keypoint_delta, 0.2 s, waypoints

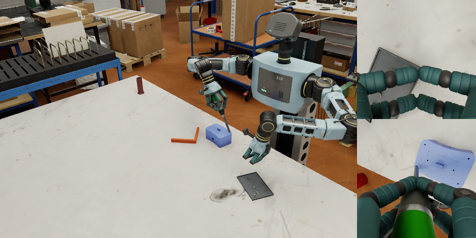R 159 743 1347, 34 89 -32, -67 46 58, 0, tips 20 -5 126, 19 5 126, -19 12 129, -19 -15 130. L 277 860 1064, -16 98 14, 75 3 67, 0, tips 19 9 105, 19 -6 104, -19 -6 104, -19 7 104. Base. Camera 929, -3 51 86, 100 6 0

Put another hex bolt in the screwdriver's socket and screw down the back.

R489450494475518523473512524t498515491i500473480m500465475r500537474 L481524416543506465529506464t500502503i500495505m500495505r500504505 B500500500
